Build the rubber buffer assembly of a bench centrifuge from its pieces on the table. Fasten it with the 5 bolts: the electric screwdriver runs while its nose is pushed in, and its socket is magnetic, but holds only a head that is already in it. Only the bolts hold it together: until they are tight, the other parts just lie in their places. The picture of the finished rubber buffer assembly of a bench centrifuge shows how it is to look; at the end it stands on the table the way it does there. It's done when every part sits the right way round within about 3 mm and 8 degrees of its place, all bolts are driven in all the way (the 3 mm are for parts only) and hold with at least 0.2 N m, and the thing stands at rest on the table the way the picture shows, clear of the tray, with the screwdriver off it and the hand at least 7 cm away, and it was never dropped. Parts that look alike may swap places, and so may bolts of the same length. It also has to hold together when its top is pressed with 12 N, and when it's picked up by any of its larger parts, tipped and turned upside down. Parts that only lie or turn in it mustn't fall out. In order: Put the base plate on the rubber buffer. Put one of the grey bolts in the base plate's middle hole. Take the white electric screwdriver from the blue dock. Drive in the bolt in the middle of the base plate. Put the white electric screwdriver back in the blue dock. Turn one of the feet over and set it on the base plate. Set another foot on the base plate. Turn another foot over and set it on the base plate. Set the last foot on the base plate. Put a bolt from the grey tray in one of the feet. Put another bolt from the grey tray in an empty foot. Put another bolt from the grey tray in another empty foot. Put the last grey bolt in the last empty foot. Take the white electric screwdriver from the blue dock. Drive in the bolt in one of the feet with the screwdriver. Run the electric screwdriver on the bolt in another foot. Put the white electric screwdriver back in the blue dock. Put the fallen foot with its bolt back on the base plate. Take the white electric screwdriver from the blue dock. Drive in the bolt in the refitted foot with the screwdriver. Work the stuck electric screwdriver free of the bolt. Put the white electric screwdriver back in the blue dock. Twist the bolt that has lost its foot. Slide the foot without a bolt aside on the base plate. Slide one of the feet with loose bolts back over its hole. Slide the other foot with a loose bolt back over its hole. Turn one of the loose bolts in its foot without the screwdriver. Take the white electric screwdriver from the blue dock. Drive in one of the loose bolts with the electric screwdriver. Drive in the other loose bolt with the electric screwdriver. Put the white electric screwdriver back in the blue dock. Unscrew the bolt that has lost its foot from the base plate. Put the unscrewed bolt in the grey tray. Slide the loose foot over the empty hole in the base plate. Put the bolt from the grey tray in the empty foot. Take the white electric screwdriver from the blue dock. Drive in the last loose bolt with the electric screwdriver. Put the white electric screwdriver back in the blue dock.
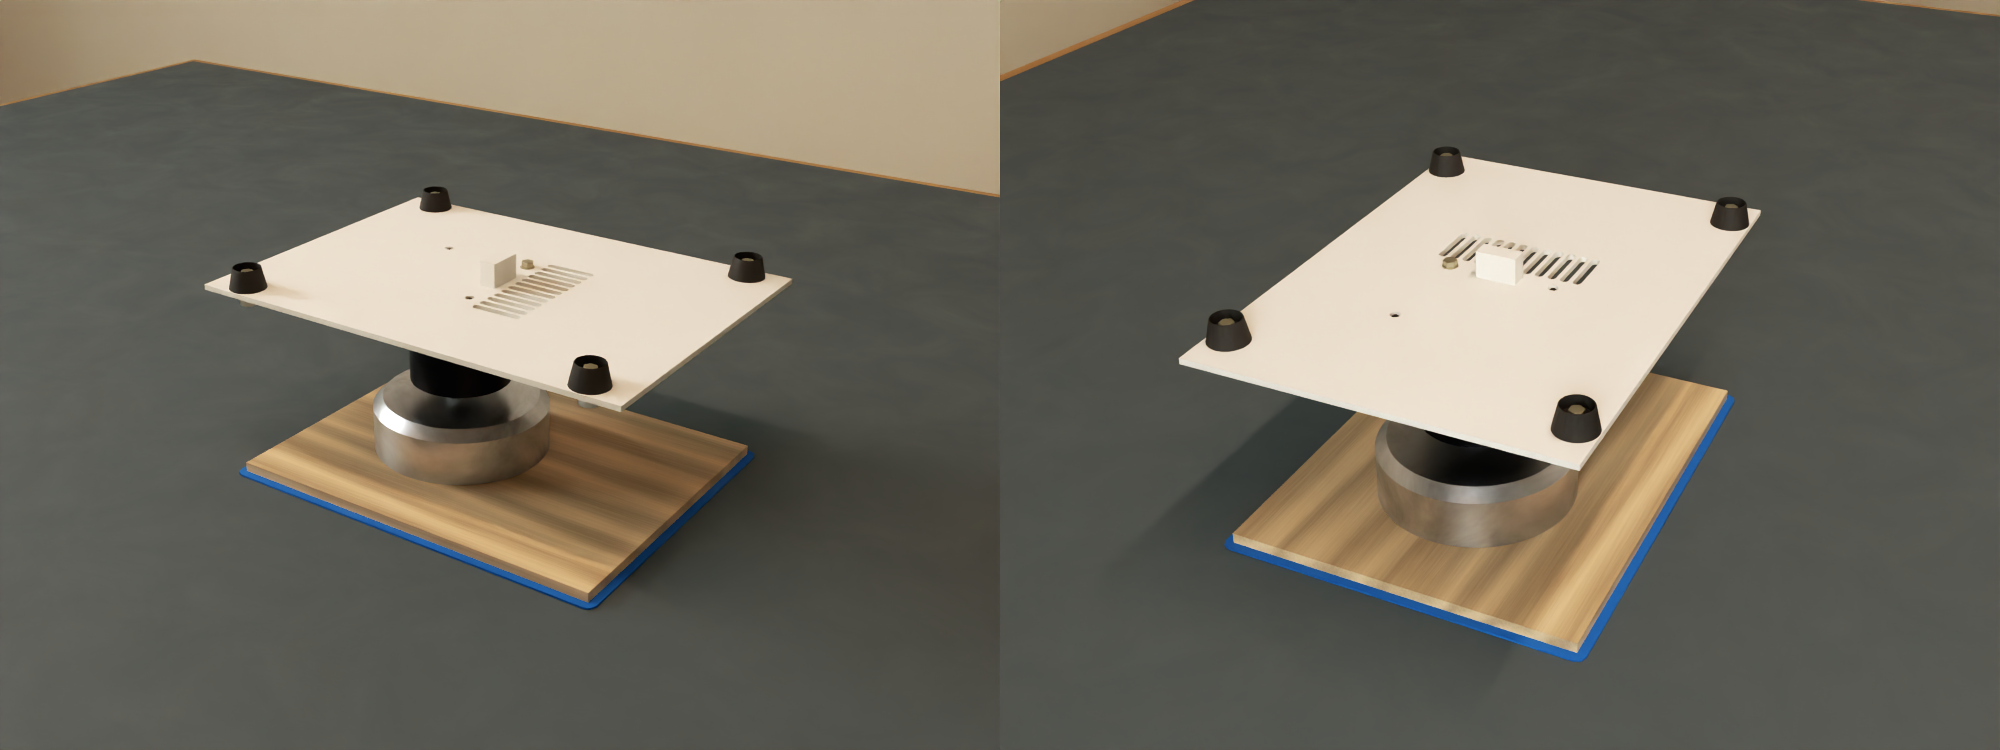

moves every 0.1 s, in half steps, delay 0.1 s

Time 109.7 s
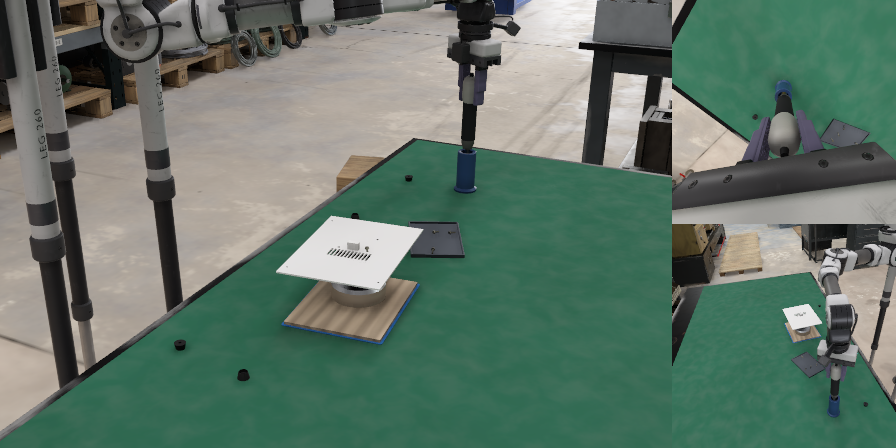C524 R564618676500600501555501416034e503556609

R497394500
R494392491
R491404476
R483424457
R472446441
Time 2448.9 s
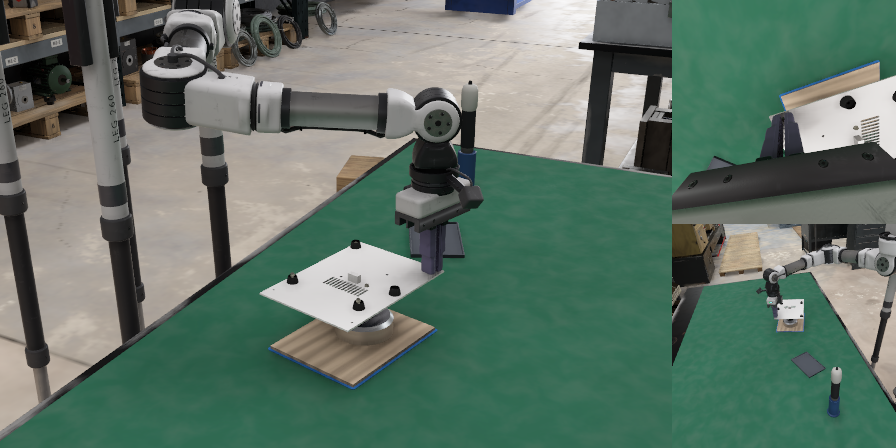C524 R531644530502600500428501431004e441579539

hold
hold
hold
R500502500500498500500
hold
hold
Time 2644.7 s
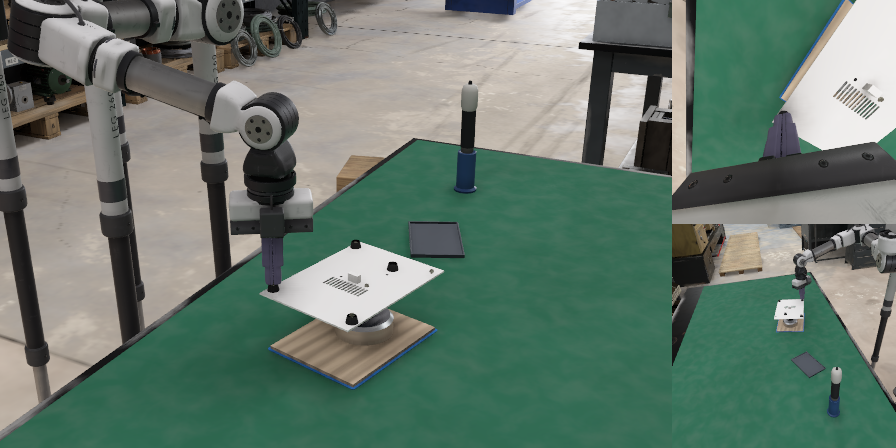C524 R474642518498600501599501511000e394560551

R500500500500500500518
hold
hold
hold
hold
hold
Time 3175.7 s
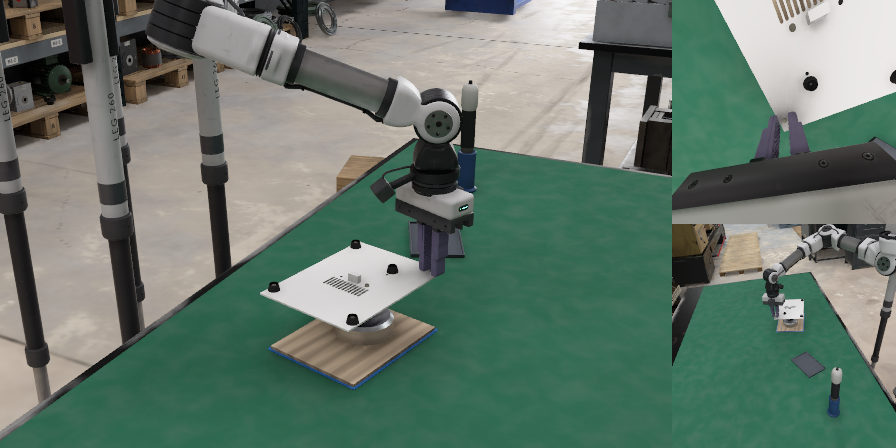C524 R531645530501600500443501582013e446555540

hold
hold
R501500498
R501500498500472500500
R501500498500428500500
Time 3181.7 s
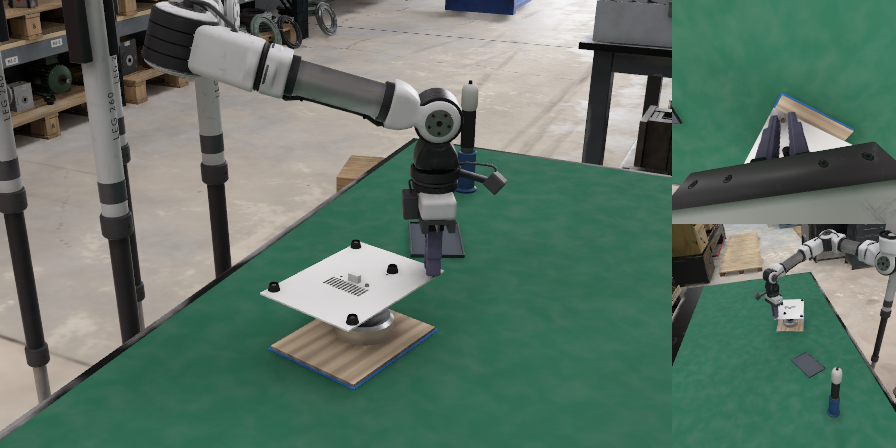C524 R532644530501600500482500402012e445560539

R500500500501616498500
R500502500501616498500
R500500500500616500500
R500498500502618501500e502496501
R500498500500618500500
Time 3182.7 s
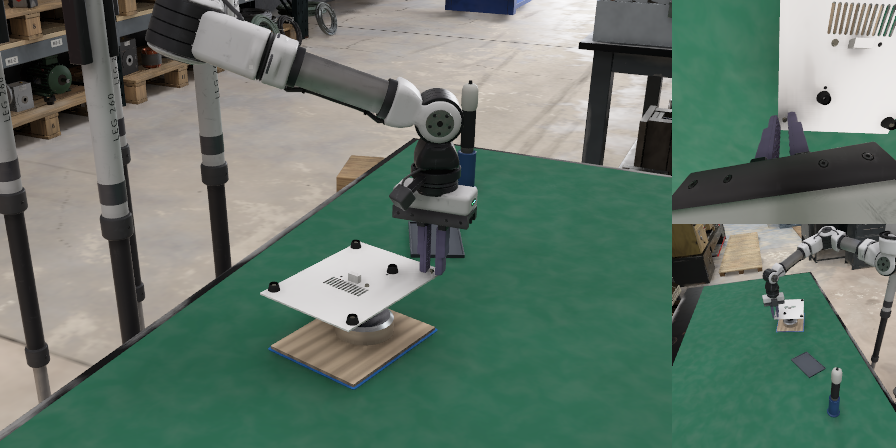C524 R531645530501600500419501558012e447556540

R499498502501560498500
R500500500500522500488
R500500500
hold
hold
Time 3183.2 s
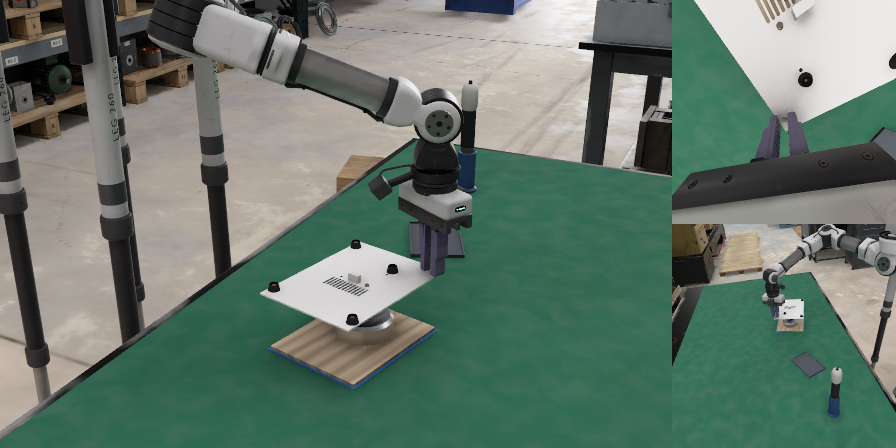C524 R531645530501600499445501584012e447555540

hold
hold
R500500500500482500500
R500500500500442500500
R500500500500404500500
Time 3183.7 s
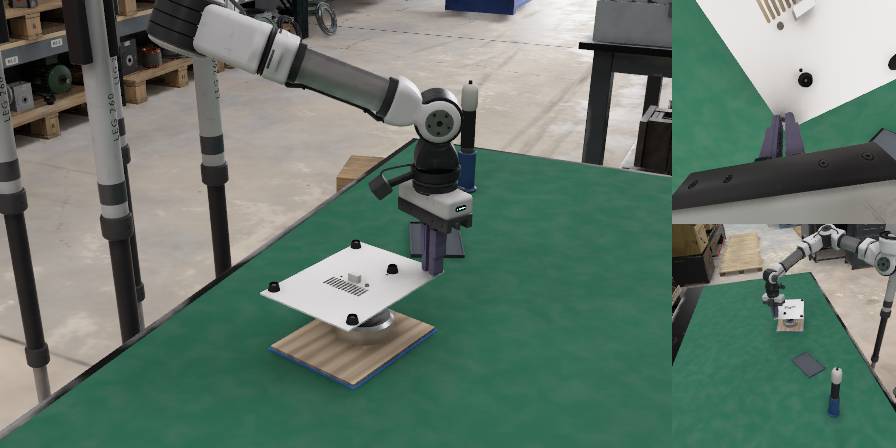C524 R531645530501600499438501579006e446555540

R500500500500386500500
R500500500500384500500
R500500500497384500500
R500500500497384500500
R500500500500384500500
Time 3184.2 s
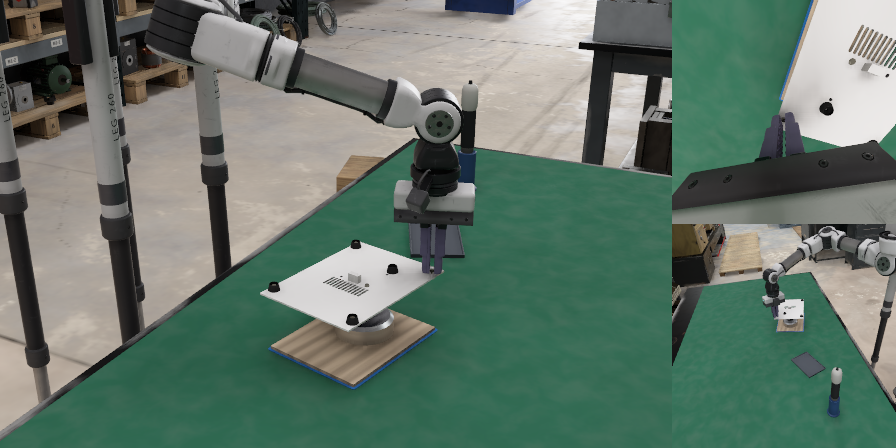C524 R531644530501600500400501494006e445558540

R501500498500384500500
R500500497500382500500
R500500497498382499500
R500500497498384499500
R500500497498384499500
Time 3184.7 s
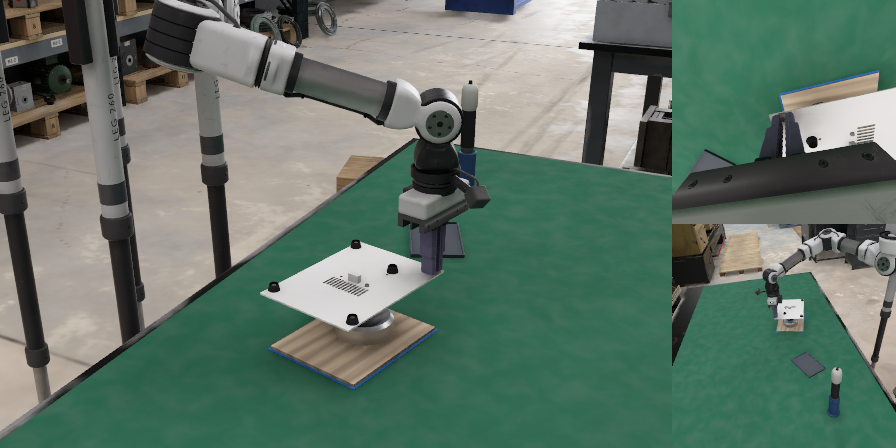C524 R531644530501600501452501412006e445560539

R501500498497384500500
R501500498497384500500
R501500498498382499500
R501498498500382500500
R501498498500384500500
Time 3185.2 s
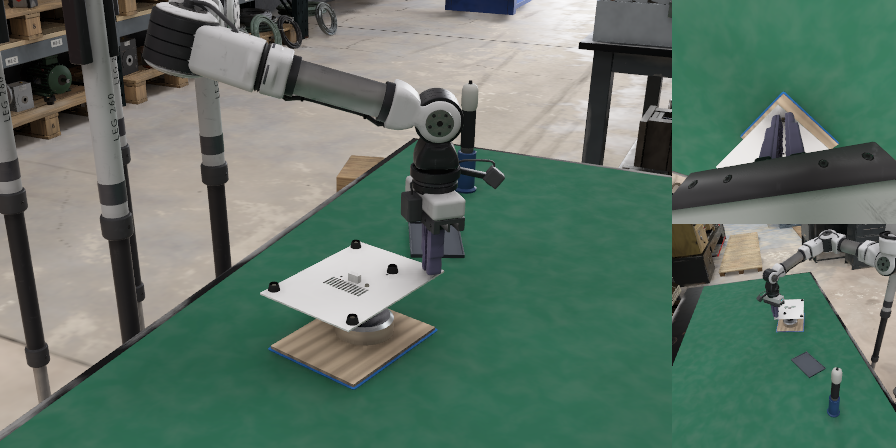C524 R531644530500600501549500413006e444562539

R501498498498384499500
R501498498498384499500
R500498500498382499500
R500500500497382500500
R502500501500384500500
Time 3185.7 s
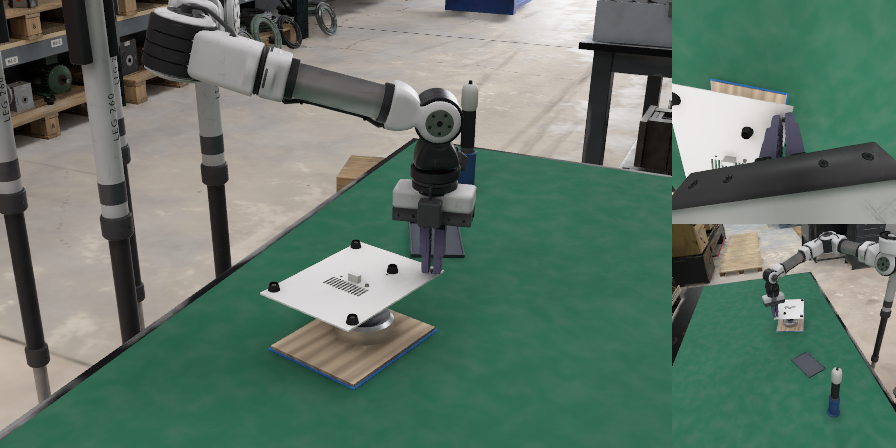C524 R531644530500600500600500494006e444563539

R503500500499384502500
R503500500500384500500
R501500498498382499500
R498500499500400500500
R498500499500440500500
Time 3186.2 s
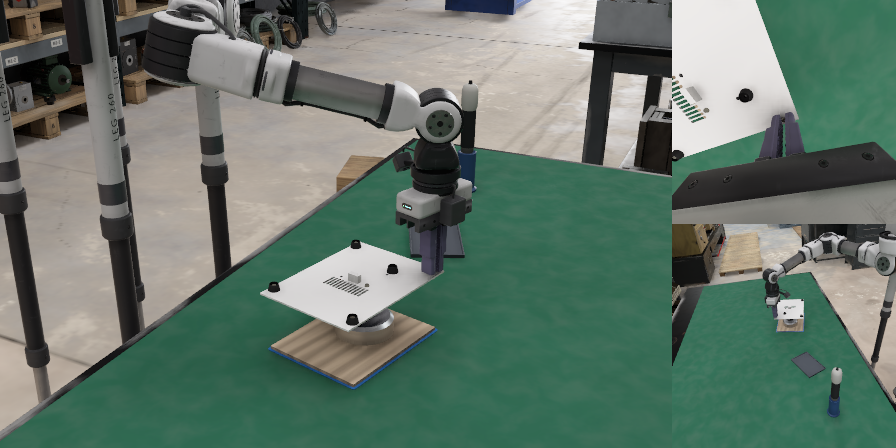C524 R531644530501600500558500581006e444564539

hold
hold
hold
hold
hold
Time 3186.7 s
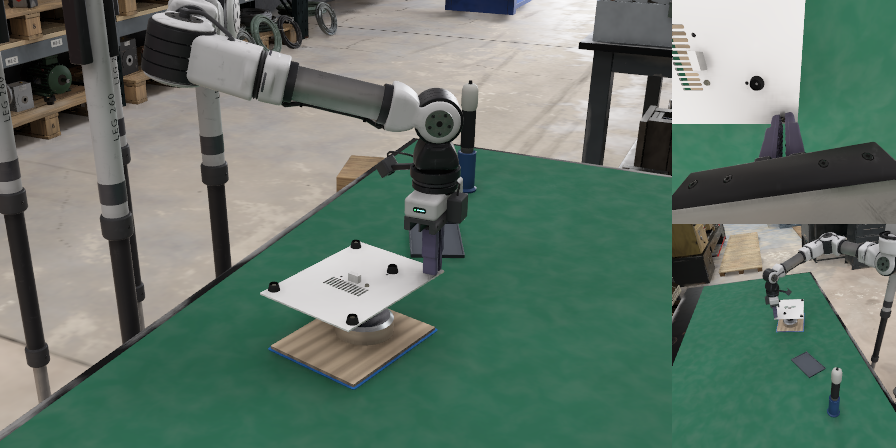C524 R531644530501600500544500590006e443565539

hold
hold
R500500497497500500514
R500500497497500500508
hold
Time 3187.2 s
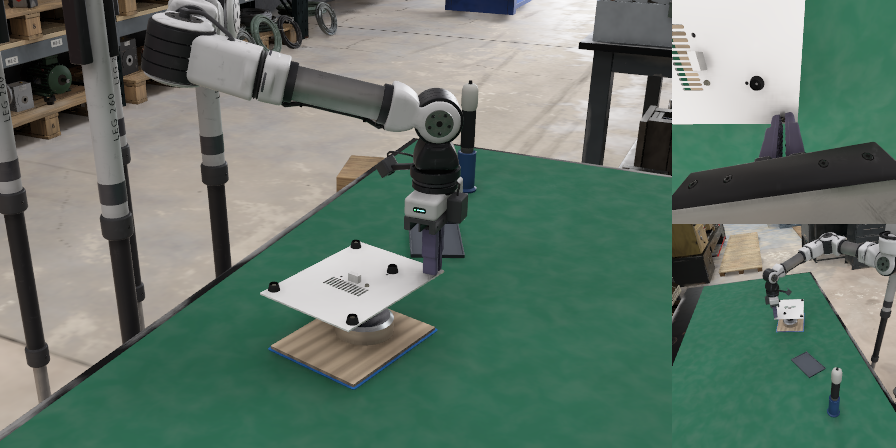C524 R531644530501600499544500590006e443564539

hold
hold
hold
hold
hold
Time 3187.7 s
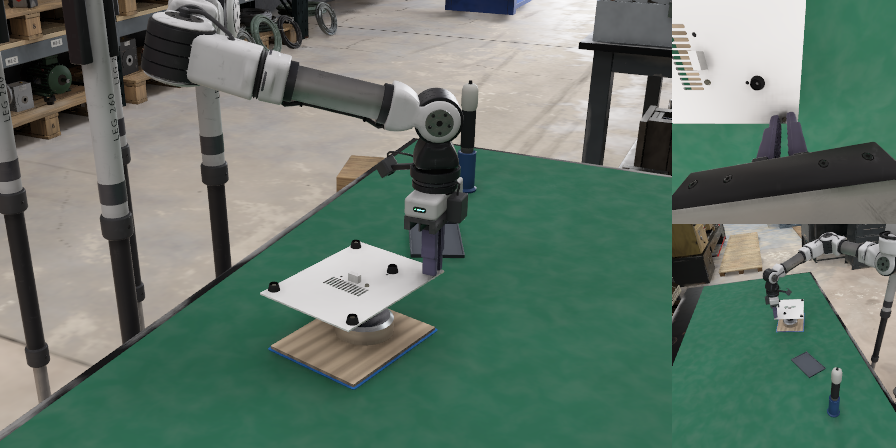C524 R531644530501600499544500590014e443564539

R500500503
hold
hold
hold
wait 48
R500500500502528501500e498508499
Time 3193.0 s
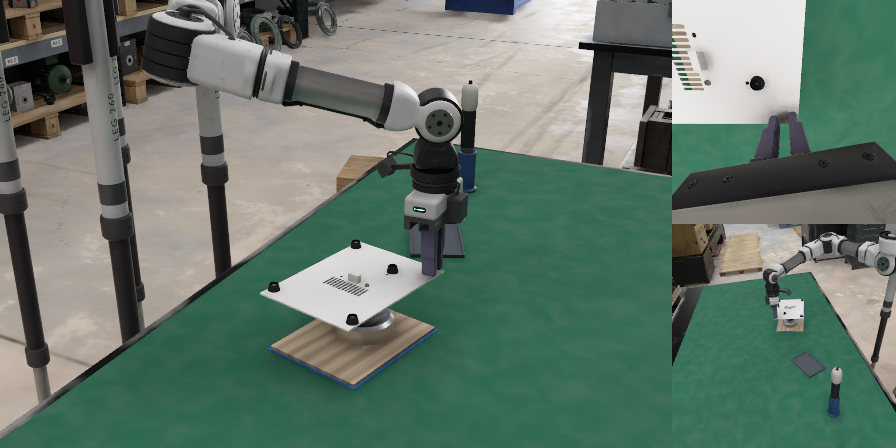C524 R531644530501600499544501590014e443564539

R500500500503570500500
R500500500501602498500
R498502499500612500500
R498500499500614500500
R500500500500614500500
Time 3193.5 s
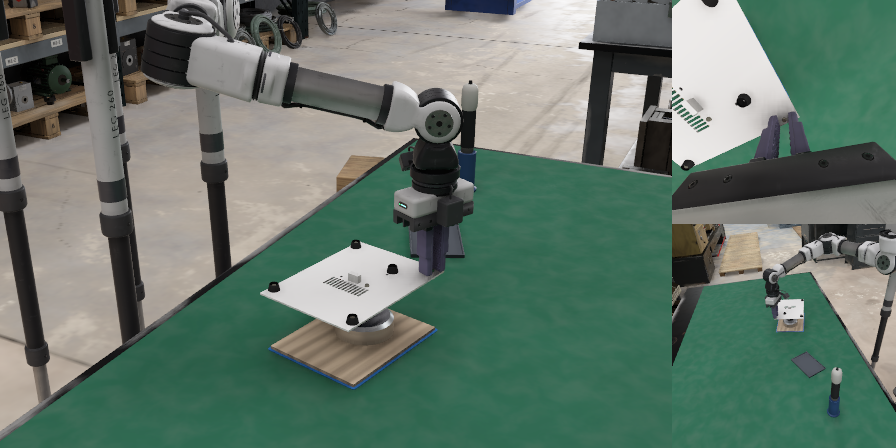C524 R531644530500600500591500541014e443565539

R500500500501614498500
R502500501501614498500
R500500500501614498500
R502500501500614500500
R500500500500614500500
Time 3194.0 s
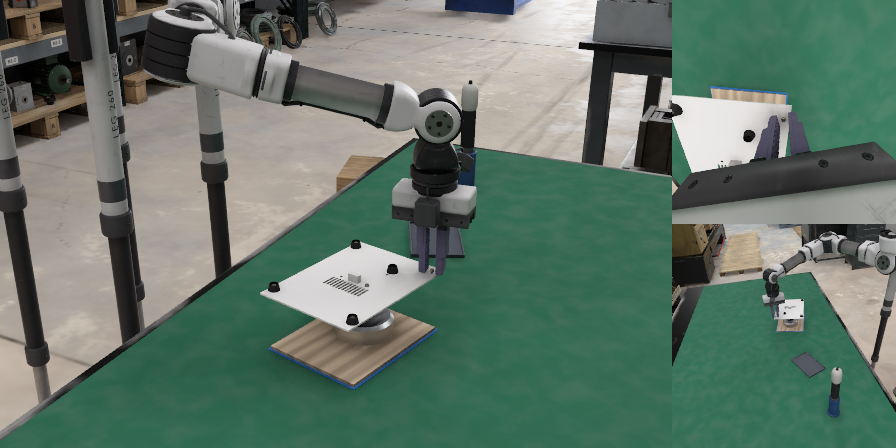C524 R532644530501600500585499447014e444563539

R502500501500614500500
R500500500501614498500
R500500500501612498500
R500500500501614498500
R500500500502614501500
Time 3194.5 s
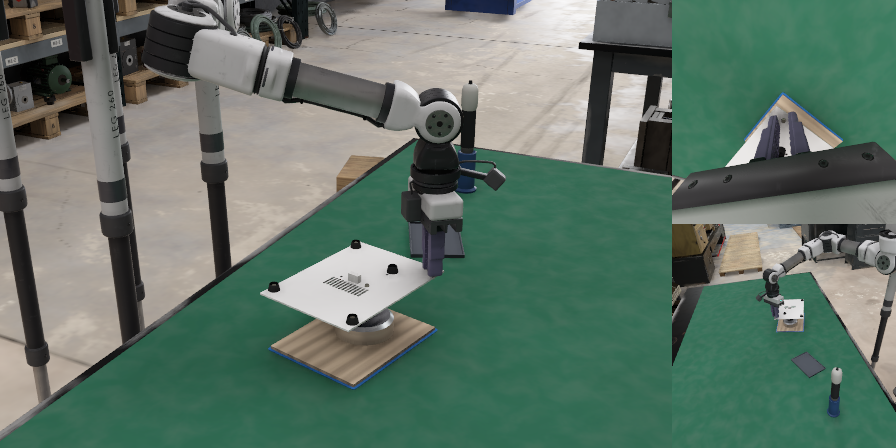C524 R531645530501600500503500400014e444562539

R500500500502614501500
R498500499500614500500
R500500500500614500500
R500500500501614498500
R501500498501612498500
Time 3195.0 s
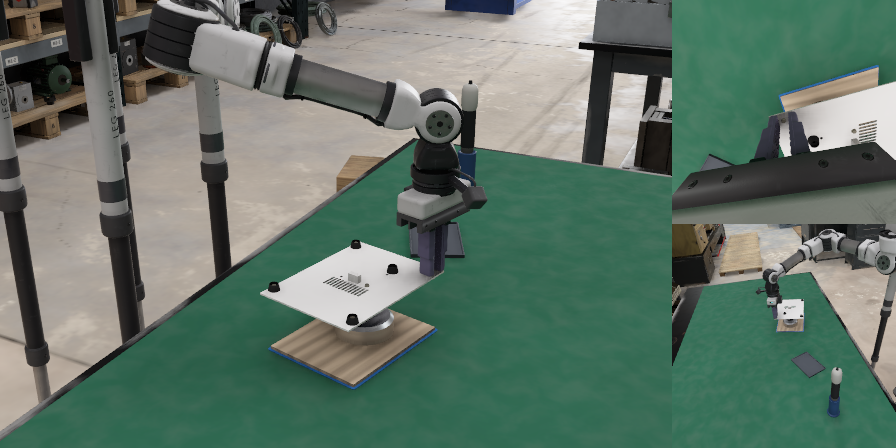C524 R531645530501600500418501442014e445560539

R500500497500614500500
R500498500500614500500
R500500500500614500500
R500500500500586500500
R500500500500544500486
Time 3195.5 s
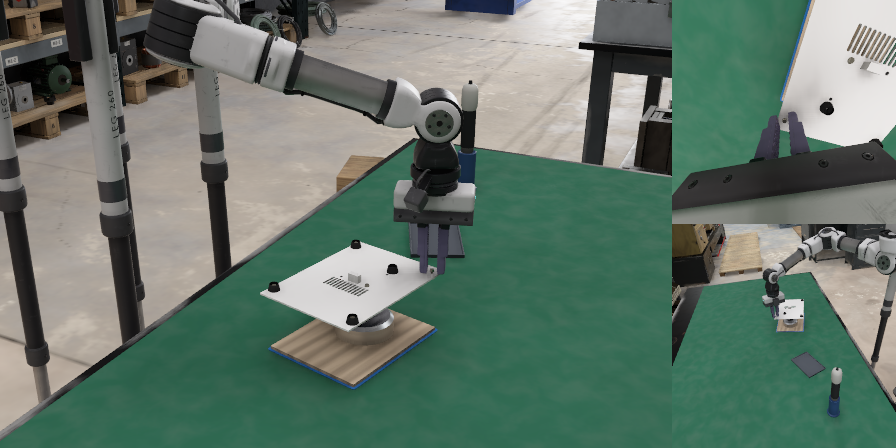C524 R531645530501600499406501535014e446557540

hold
hold
hold
hold
hold
